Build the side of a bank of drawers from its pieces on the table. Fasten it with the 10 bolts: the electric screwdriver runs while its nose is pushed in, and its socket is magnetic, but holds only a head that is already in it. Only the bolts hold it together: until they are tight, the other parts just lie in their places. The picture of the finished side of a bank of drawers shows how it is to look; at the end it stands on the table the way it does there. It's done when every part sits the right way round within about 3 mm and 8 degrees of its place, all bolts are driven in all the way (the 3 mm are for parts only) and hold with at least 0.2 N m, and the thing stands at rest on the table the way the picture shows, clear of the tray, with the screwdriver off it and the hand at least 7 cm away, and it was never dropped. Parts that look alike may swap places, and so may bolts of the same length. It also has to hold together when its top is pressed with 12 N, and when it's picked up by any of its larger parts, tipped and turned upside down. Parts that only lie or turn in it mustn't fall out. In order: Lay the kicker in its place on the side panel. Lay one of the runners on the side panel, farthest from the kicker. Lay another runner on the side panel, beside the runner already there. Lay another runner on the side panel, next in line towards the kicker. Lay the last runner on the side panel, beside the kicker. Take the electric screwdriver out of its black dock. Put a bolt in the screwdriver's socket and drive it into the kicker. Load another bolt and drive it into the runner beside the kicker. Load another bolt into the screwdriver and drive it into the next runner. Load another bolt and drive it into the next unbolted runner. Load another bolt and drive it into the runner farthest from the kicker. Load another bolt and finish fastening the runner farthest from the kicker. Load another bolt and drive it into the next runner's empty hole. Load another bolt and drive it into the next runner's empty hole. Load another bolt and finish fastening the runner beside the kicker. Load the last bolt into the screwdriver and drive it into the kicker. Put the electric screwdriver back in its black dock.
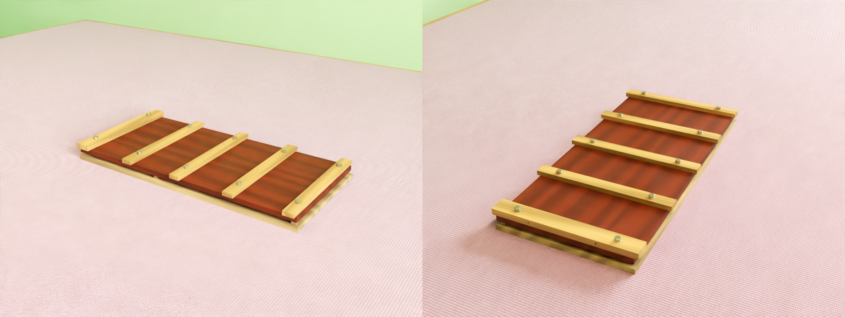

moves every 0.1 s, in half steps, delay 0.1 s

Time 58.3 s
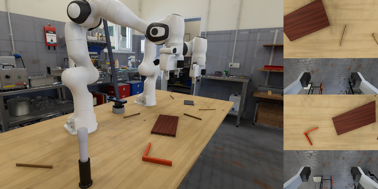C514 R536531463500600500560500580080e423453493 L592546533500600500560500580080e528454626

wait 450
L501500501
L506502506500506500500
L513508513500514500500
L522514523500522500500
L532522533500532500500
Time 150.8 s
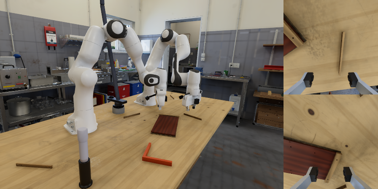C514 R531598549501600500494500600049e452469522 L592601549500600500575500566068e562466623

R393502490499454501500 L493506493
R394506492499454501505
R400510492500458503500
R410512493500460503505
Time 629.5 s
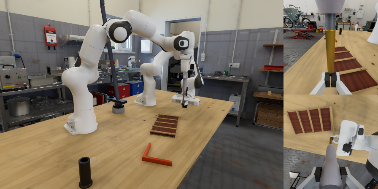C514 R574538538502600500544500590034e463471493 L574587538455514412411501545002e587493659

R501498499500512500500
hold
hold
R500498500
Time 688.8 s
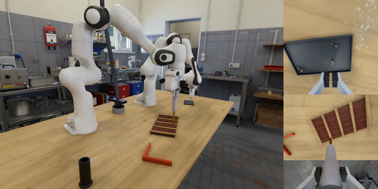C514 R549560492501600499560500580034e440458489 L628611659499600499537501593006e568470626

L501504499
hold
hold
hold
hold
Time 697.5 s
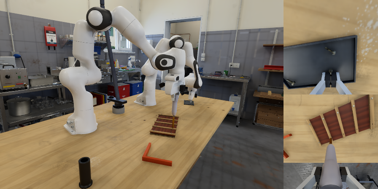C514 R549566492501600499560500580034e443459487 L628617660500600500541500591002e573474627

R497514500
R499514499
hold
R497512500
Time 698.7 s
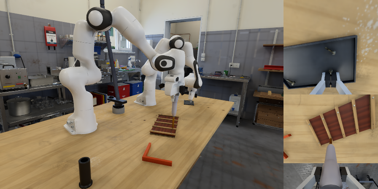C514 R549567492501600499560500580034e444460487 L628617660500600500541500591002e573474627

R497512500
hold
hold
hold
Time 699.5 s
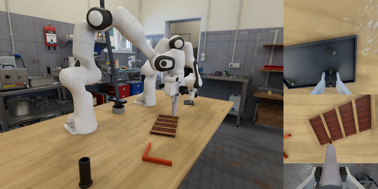C514 R549568492501600499560500580034e444460487 L628617660500600500541500591002e573474627

R499512501
hold
R499512499
hold
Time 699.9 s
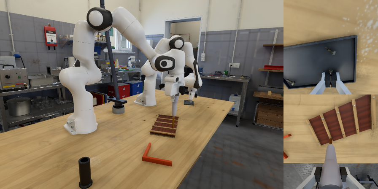C514 R549568492501600499560500580034e444460487 L628617660500600500541500591002e573474627

R497512500
hold
hold
R497512500
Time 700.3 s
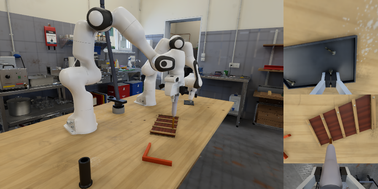C514 R549568492501600499560500580034e444460487 L628617660500600500541500591002e573474627

hold
R497512500
hold
hold
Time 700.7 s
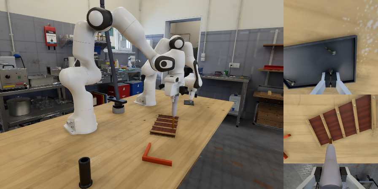C514 R549568492501600499560500580034e444460487 L628617660500600500541500591002e573474627

R497512500
hold
hold
hold
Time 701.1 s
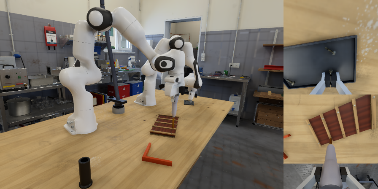C514 R549568492501600499560500580034e444460487 L628617660500600500541500591002e573474627

hold
hold
hold
hold
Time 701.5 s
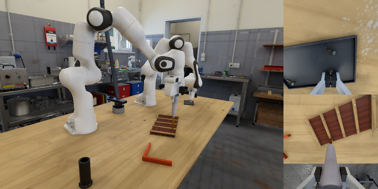C514 R549568492501600499560500580034e444460487 L628617660500600500541500591002e573474627

hold
hold
hold
hold
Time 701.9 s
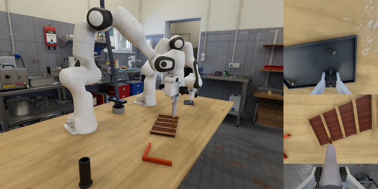C514 R549568492502600499559500581034e444460487 L628617660500600500541500591002e573474627

hold
hold
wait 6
R500508500 L500498500
R500500500 L500492500
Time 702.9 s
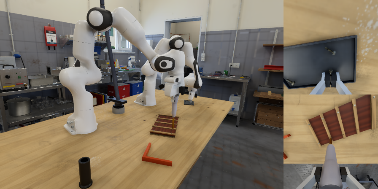C514 R549568492501600499560500580034e444460487 L628617660500600500541500591002e573474627

R504496507497500503500 L500482497
R513500519489500508500 L497472494499498501500
R519506529484500513500 L492464486494494503500
R525506534481500515500 L486456472491488506500
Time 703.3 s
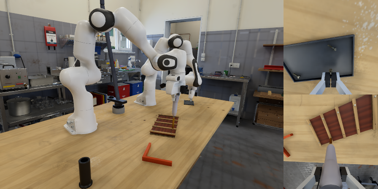C514 R551567495497600493560508580034e446461487 L627613659499600499540501592002e570471627

R525508537481500515500 L479452453487482510500
R526508538480500514500 L472452437483478514500
R526510538480500514500e557538503 L467454426479474518500
R525510537483498514500 L463460413474468522500
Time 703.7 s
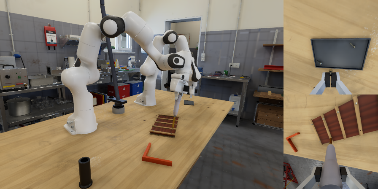C514 R556569502485596477558528576034e457467488 L622603648493599488526513596002e559464628

R521506530487498510500 L460464405471466525500
R515500521493500507500 L460466402473466527500
R511488511 L459470401474466528500
R504472504500500500500 L456474398474468531500
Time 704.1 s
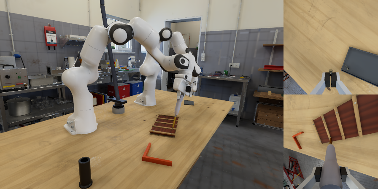C514 R560570507477592468555539573034e466474489 L614595628482593467497533594002e548458633

R501462501504500496500 L456476398474468534500
R503464506506500494500 L457474399476470535500
R507460516509500494500 L456476400477470536500
R511446528510500493500 L456478398478472538500
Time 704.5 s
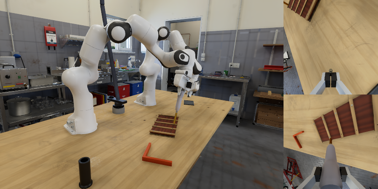C514 R560563509480594471556535575034e464472490 L604590607471579446466544583002e544457633

R519428540514500489500 L456484398478474538500
R525424554517500486500 L455488399480476539500
R529424564519500485500 L456492400480476542500
R534432575520500486500 L457494399481478544500
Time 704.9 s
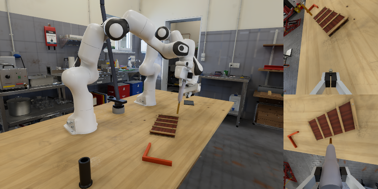C514 R565549518489598482559521578034e460469491 L595587585463561430438540568002e544457630

R537440578520500486500 L456496398481480544500
R533454571519500487500 L457498399482482545500
R526464558514500489500 L459502403482486545500e529528441
R518476541510500493500 L460502405484488544500
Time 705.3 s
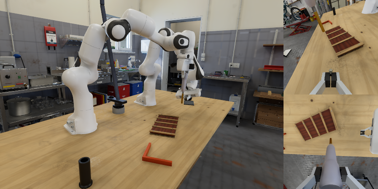C514 R572537534498600496560504580034e461469493 L585586563457539418419524554002e549461621

R511484523506500494500 L461504409485490539500
L463504419487492532500
L467506432491492525500
L475504446493494518500
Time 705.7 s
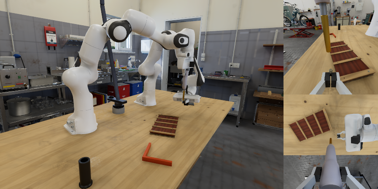C514 R574534538502600499560500580034e462470494 L577586545455519413412506547002e554467610

L483504463496498513500
L490502479
L494500489
L497500494
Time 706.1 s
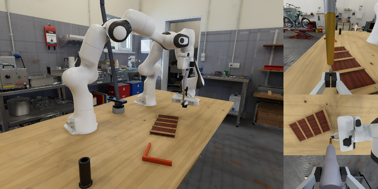C514 R574535538502600499560500580034e462470494 L574587538455514412411500546002e555469606

hold
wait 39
R501502501
R500506503
R500512503
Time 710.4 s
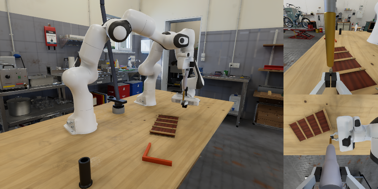C514 R574535538502600499560500580034e462470494 L574587538455514412411500545002e555469605

R499514501
R499512501
R500506500500498500500
R500502500500472500500
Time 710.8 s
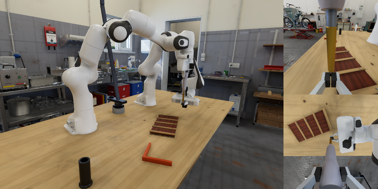C514 R574538538501600499560500580034e462470494 L574587538455514412411500545002e555469605

R500502500500438500500
R501502501500420500500e507506482
R501500501500418500500
R500498500501418501500
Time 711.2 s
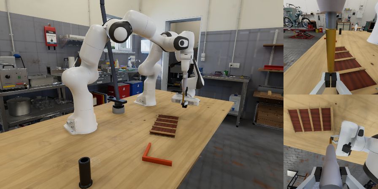C514 R574538539502600499525500597034e463471492 L574587538455514412411500545002e555469605

R500498500501418501500
R499500501501418501500
R499500501500424500500
R499500501500474500500
